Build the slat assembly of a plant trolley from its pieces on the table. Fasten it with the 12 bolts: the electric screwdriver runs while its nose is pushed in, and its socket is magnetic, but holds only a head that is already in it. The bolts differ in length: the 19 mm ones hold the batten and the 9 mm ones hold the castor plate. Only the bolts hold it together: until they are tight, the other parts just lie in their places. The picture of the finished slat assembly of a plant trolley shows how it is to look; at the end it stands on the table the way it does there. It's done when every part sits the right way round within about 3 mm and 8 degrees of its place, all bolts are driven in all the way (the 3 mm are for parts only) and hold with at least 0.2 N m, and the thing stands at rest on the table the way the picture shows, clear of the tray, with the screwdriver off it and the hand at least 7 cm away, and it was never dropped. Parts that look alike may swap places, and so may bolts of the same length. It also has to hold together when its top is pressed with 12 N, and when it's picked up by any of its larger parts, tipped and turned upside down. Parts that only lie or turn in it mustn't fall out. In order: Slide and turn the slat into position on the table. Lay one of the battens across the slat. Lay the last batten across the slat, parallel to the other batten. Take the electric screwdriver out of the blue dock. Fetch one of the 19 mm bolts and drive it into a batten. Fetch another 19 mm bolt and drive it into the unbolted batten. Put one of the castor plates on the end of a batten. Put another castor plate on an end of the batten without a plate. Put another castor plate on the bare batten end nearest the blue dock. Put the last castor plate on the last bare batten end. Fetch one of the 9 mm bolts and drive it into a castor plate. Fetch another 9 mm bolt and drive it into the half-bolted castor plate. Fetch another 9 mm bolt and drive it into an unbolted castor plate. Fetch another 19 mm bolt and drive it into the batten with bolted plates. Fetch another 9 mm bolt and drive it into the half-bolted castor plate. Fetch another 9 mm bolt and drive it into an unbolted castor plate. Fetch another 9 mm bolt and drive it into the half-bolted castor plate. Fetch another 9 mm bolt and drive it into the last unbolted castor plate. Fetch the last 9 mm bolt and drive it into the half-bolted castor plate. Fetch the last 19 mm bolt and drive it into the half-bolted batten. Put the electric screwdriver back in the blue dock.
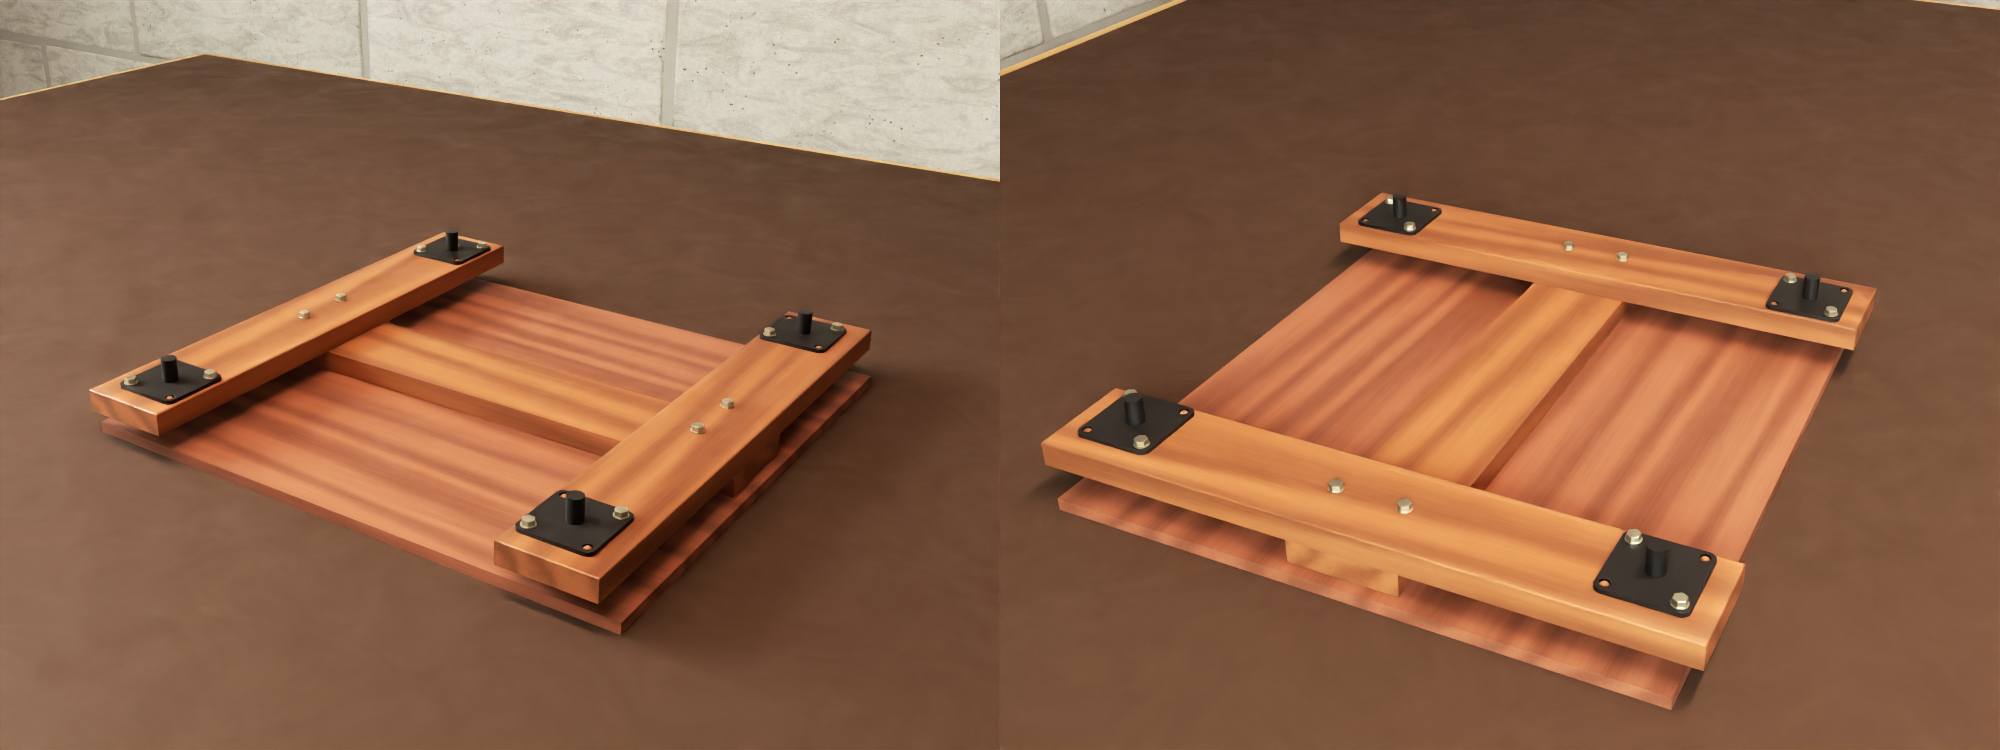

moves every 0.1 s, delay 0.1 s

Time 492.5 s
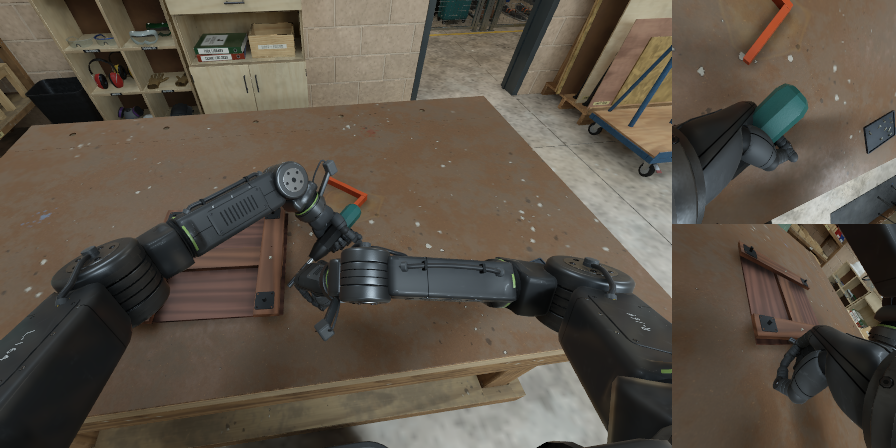C549 R489633317501600499424502565000t515534590i516545591m506537556r492535550l482534545e582595299 L514628346578532446501413451000t514460597i519481591m505465564r492468562l481469560e432585298

R455492519e457478527 Li503515484
R456496522
R462498521
R471499517 Li504516483
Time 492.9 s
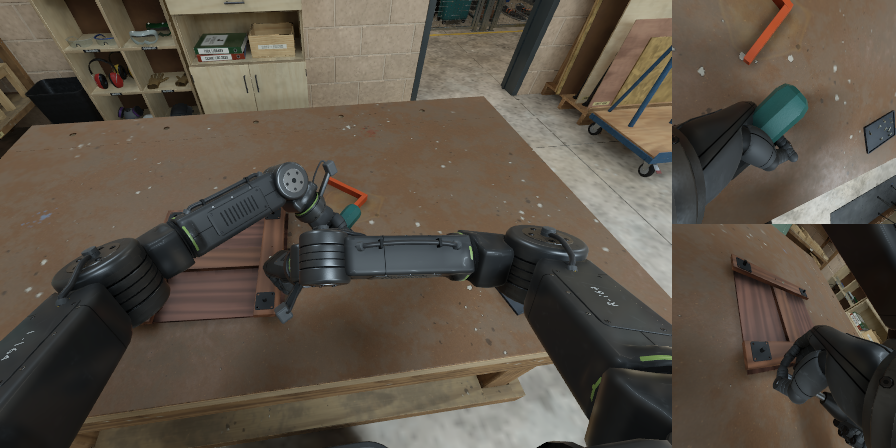C549 R475630322501600498424502565000t515534590i516545591m506537556r492535550l482534545e568589307 L514628346578531446501413451000t514460597i519481592m505465564r492468562l481469560e433585298

R481499510
hold
hold
hold
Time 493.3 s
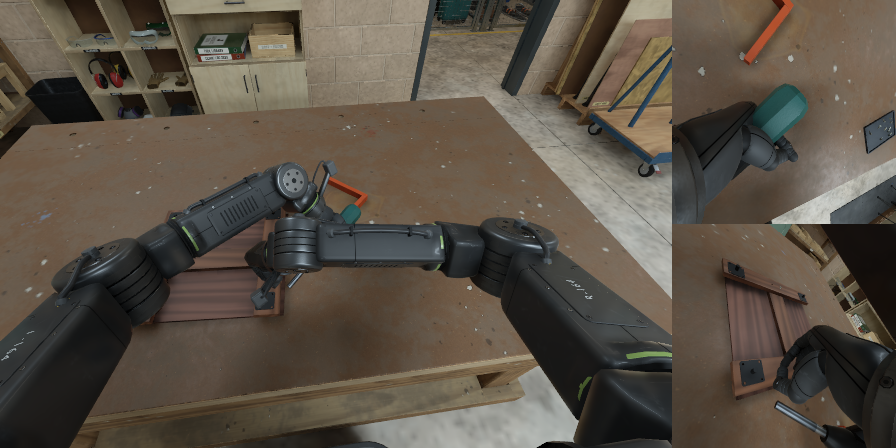C549 R468630326501600498424502565000t515534590i516545591m506537556r492535550l482534545e561588309 L514628346578531446501413451000t514460597i519481592m505465564r492468562l481469560e433585298

R500499499i500498500
hold
hold
Rt500503498
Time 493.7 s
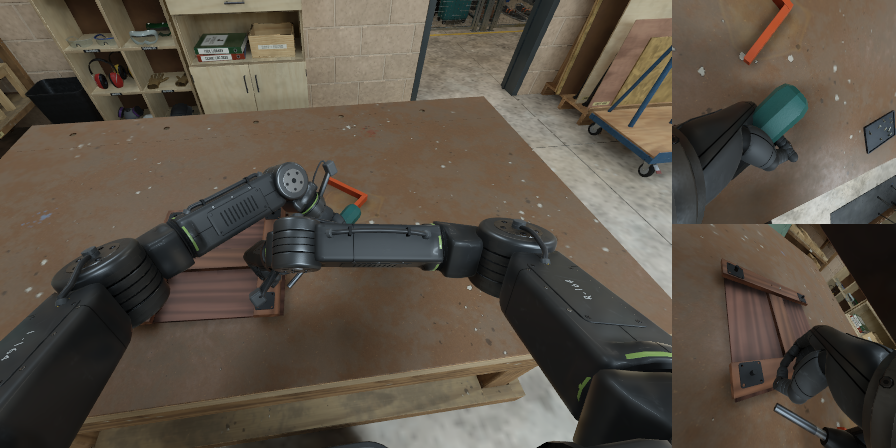C549 R467630327501600499424502565000t515534590i516544591m506537556r492535550l482534545e561588309 L514628346578531446501413451000t514460597i519481592m505465564r492468562l481469560e433585298

hold
Li503515484
Ri501497499 Li503515485
Rt501503499
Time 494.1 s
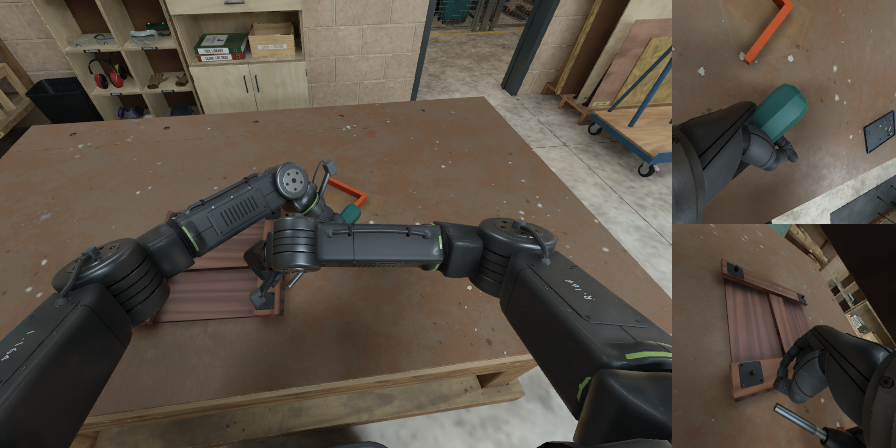C549 R467630327501600499424502565000t515534590i516545591m506537556r492535550l482534545e561588309 L514628346578531446501413451000t514460597i519481591m505465564r492468562l481469560e433585298

R501500499 Li504516483
R505504497 Li505517481
R509508494
R515514490 Li504517482
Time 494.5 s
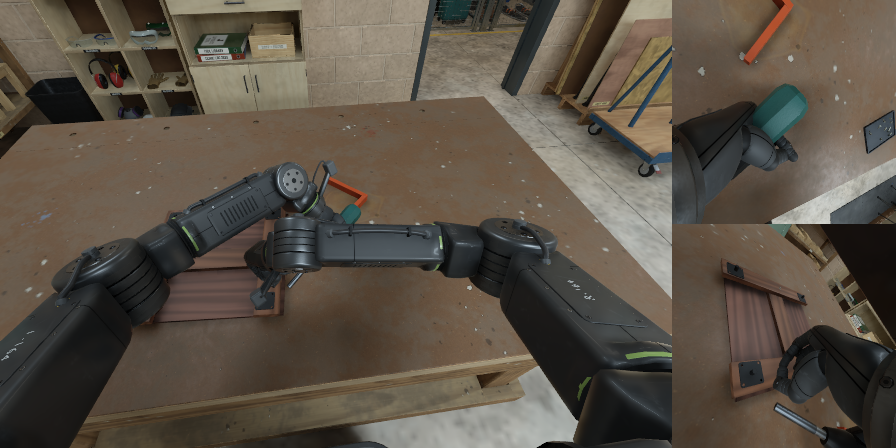C549 R468630327501600499424502565000t515534590i516544592m506537556r492535550l482534545e561588309 L514628346578531446501413451000t514460597i519480592m505465564r492468562l481469560e433585298

R518518487i500497498 Li503516483
R518516490
R515511494
R510505498 Li504517481
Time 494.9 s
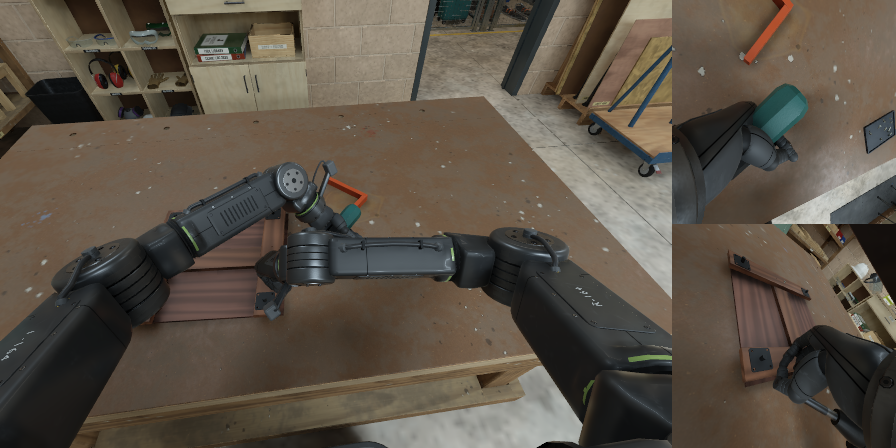C549 R473635324501600499424501565000t515534590i516544592m506537556r492535550l482534545e566591307 L514628346578531446501413451000t514460597i518480593m505465564r492468562l481469560e433585298

hold
Li504516482
Li504516483
hold
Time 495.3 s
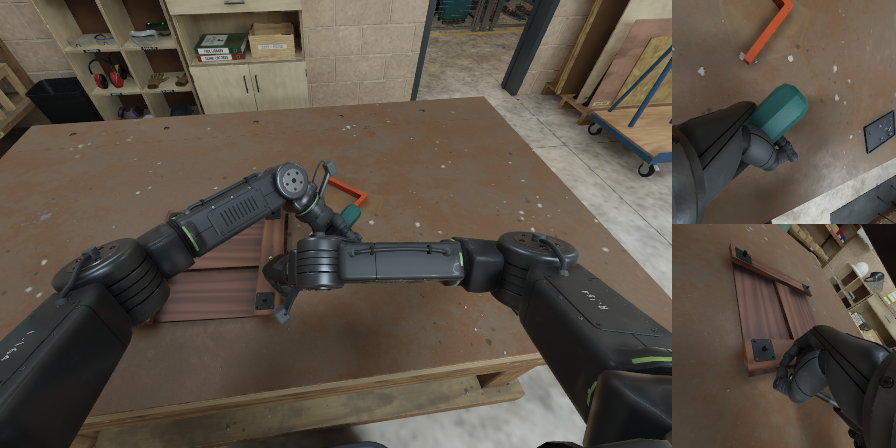C549 R475636323501600499424502565000t515534590i516544592m506537556r492535550l482534545e568592306 L514628346578531446501413451000t514460597i519481592m505465564r492468562l481469560e433585298

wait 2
R501500499t501505497i501495496
R502500500t502509495i502491494m500500499
R503500501t502511493i502489492m500501498r500500499l500500499
R504499502m500500498r500501498
R504497502501500500500t502512493m500500498l500500498 Li504515484
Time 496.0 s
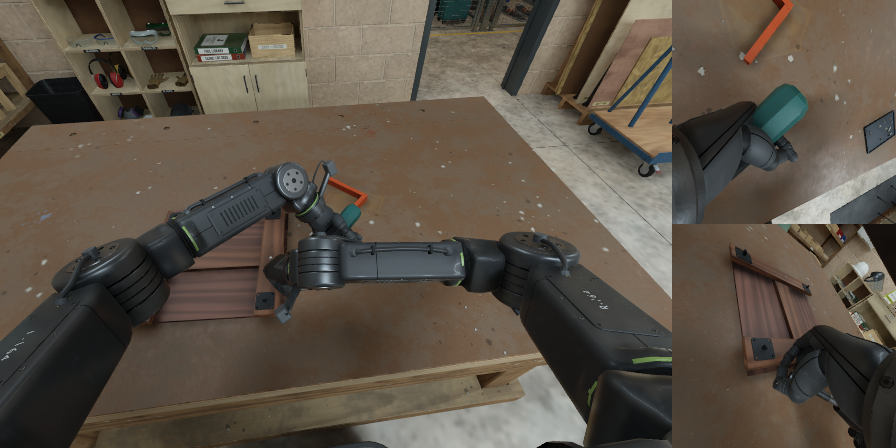C549 R476637324501600499424502565000t515534590i516544591m506537556r492535550l482534545e569592306 L514628346578531446501413451000t514460597i519481592m505465564r492468562l481469560e433585298

R503497502503500498500m500500498r500501498l500501499e501495503
R502498502506500496500l500501499
R502498502509500493500m500501499
R502498502510500492500
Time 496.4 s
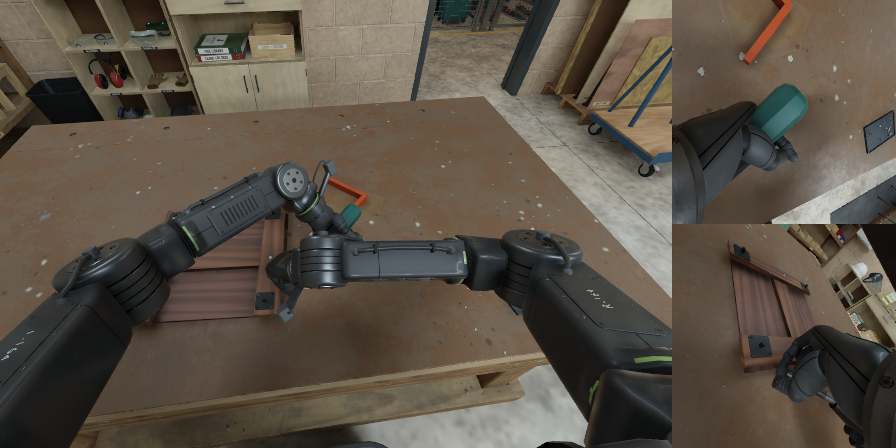C549 R477636324502600501424501565000t516534591i517544591m506537553r492536548l482535543e569591306 L514628346578532446501413451000t514460597i519481592m505465564r492468562l481469560e433585298

R502498502508500493500t500512492
R502499502505500495500i502490494 Li503515484
R503499503
R503499503 L500499498500500501500
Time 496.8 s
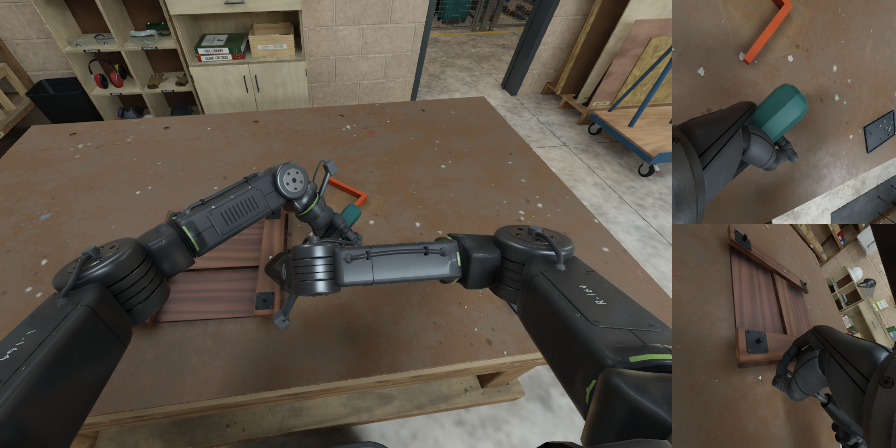C549 R477636326510599510424501565000t517536590i516543591m506538553r492536547l482535543e567590308 L514628346578531445501413451000t514460597i519481591m505465564r492468562l481469560e433585298

R504499504 L499499498
Rt500511493
R503499503
R503499502
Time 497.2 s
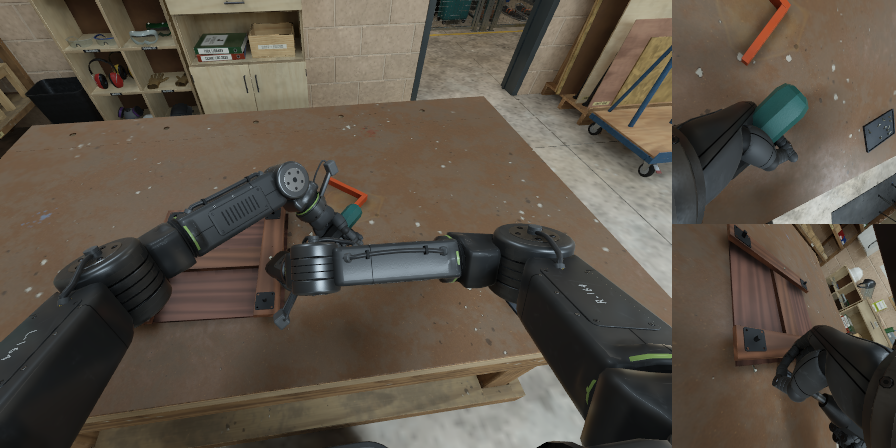C549 R478636326511599511424501565000t517536590i516543591m506538553r492536547l482535543e567589308 L514628346577531445500413451000t514460597i519481592m505465564r492468562l481469560e433585298

hold
hold
Li503515485
hold
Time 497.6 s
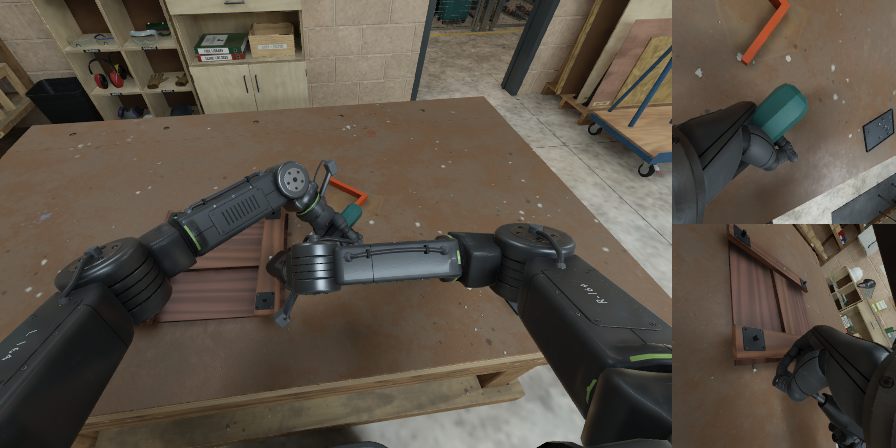C549 R478636327511599511424501565000t517536590i516543591m506538553r492536547l482535543e567589308 L514628346577531445500413451000t514460597i519482591m505465564r492468562l481469560e433585299

hold
Li504517482
hold
hold
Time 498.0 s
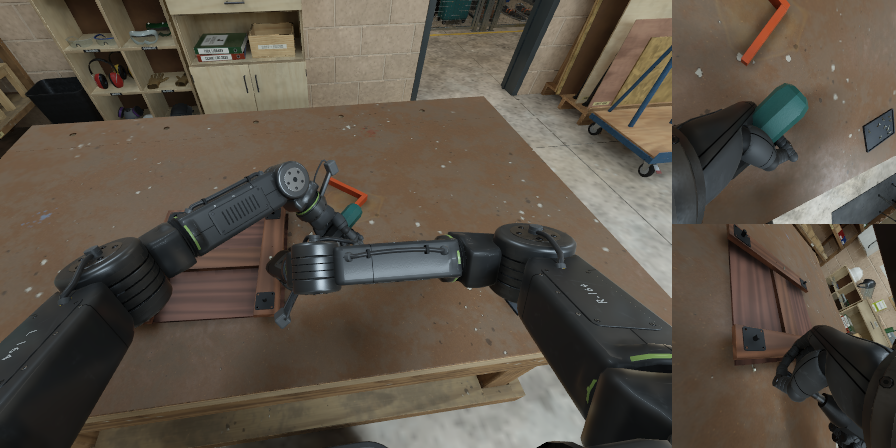C549 R478636327511599511424502565000t517536590i516543591m506538553r492536547l482535543e567589308 L514628346577531445500413451000t514460597i518480593m505465564r492468562l481469560e433585299

hold
R501500500
R499501498
R498501496498501503500t500510494i502491495m500500501 Li504516483
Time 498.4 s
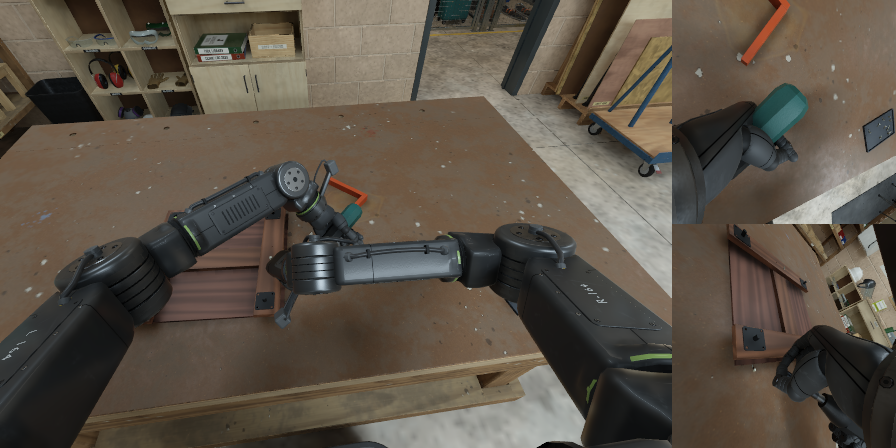C549 R478636327511599511424502565000t517536590i516543591m506538553r492536547l482535543e567589308 L514628346577531445500413451000t514460597i519481592m505465564r492468562l481469560e433585299

R497501495493501507500t499503497i501498498m500499504r500498502l501499503
R497500494490501509500t498494499i499506500m500499507r500498506l501498506
R497499494490500508500t498491501i499509501m500499507r500498507l500499504
R496494491493500506500t498492501m499500506l500499502
